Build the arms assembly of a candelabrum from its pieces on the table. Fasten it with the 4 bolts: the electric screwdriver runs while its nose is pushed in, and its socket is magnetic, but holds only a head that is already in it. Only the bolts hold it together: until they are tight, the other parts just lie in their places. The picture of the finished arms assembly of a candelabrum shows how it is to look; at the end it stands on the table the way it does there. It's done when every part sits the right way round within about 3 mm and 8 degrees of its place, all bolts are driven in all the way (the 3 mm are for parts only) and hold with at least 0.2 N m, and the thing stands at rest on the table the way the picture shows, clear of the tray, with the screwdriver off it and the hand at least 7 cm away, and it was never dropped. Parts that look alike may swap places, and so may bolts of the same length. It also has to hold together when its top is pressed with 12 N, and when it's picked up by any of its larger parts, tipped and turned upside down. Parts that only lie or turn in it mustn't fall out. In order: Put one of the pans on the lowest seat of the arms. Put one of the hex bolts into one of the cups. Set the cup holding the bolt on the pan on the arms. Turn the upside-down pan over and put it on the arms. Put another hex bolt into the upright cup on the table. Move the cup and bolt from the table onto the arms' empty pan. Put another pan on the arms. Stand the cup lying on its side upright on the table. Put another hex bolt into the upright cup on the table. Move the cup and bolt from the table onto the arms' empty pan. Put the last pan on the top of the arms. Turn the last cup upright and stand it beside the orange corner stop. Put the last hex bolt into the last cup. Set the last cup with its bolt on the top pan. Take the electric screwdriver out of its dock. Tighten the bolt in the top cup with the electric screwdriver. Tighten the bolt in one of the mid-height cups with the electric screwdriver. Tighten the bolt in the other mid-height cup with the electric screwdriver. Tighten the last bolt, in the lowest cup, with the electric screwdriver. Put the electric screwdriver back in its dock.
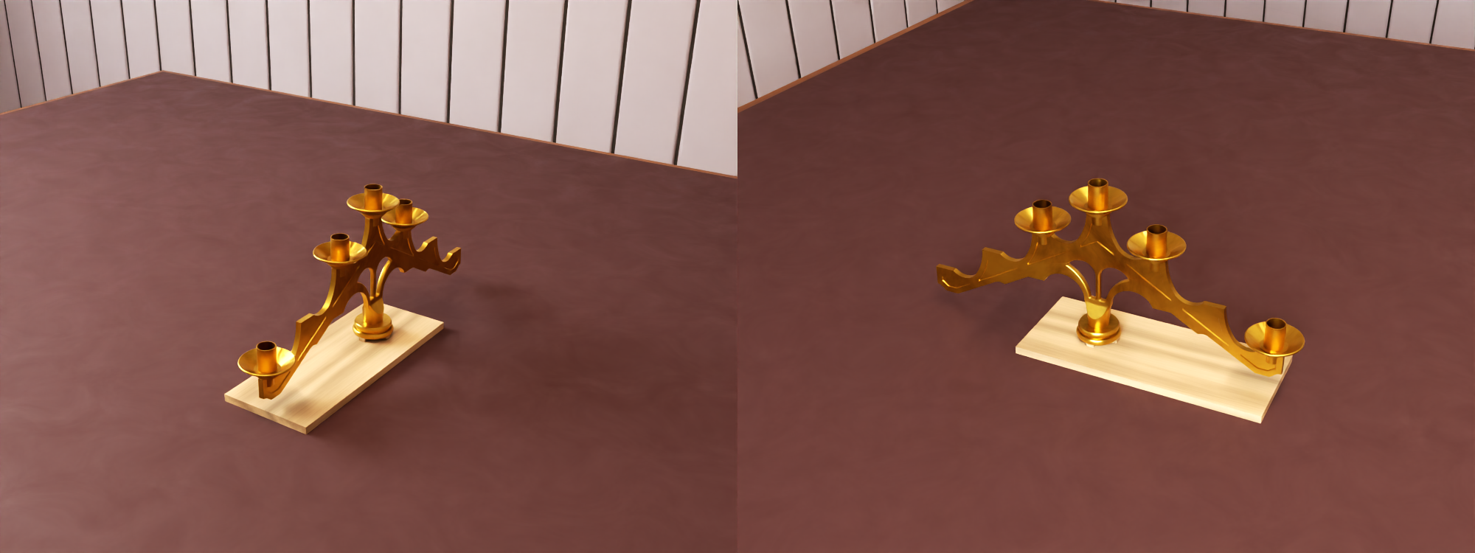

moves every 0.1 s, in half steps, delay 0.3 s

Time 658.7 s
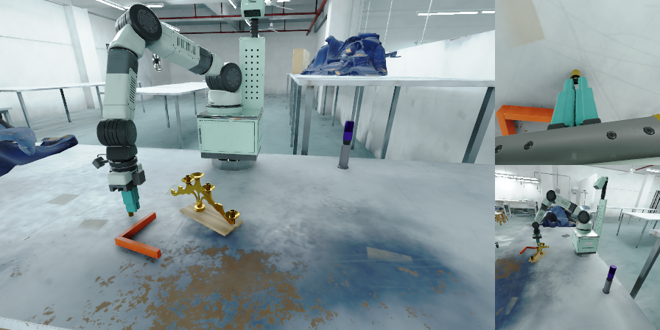C521 R417593403500600500509500600006e422468450

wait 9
R502500501500504500500
R503500499500506500500
hold
R500500500500502500500
hold
hold
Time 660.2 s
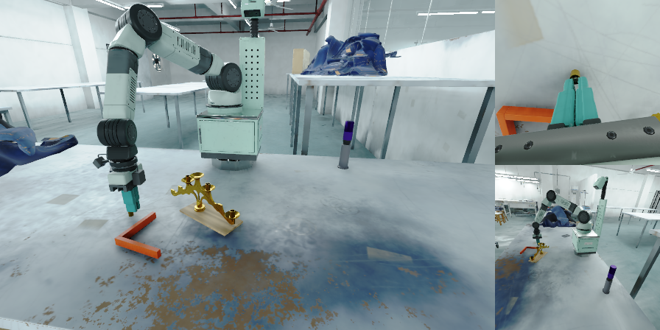C521 R417593402500600500511500599006e423468449

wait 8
R500500500500500500514
R500500500500500500506
hold
hold
hold
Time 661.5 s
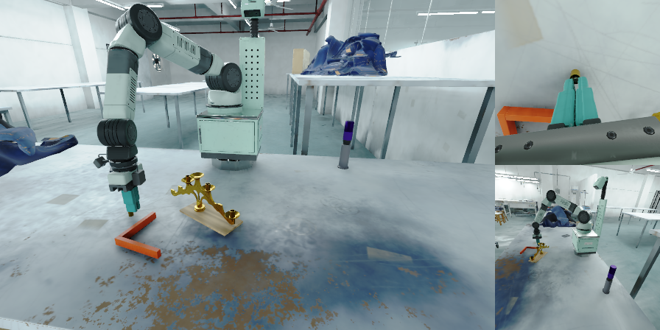C521 R417593403500600500512500599012e423468449

hold
hold
hold
hold
hold
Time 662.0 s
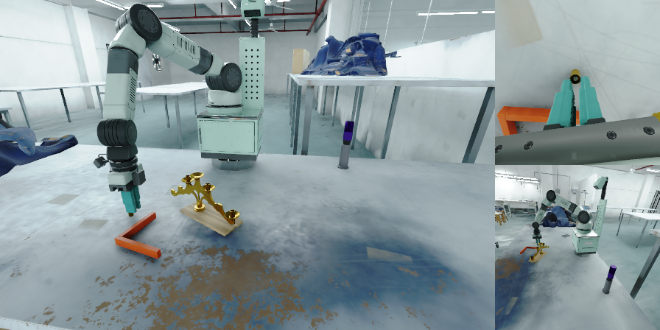C521 R417593403500600500512500599012e423468449

hold
hold
hold
hold
hold
